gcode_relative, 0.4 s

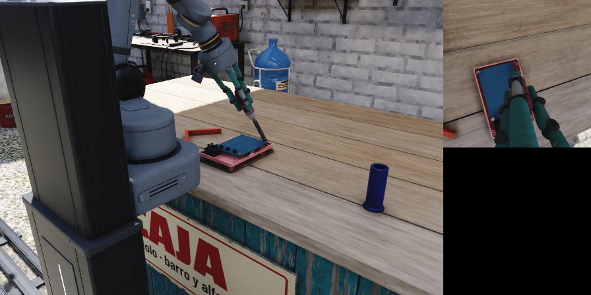R 484 81 927, 43 -24 -87, 42 -80 42, 30. Base. Camera -356 -622 1242, 67 64 -38, 69 -73 -2

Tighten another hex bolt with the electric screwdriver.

G91 G1 X0.7 Y-0.7 Z3.8 A0.0 B0.0 C0.0 S0.4
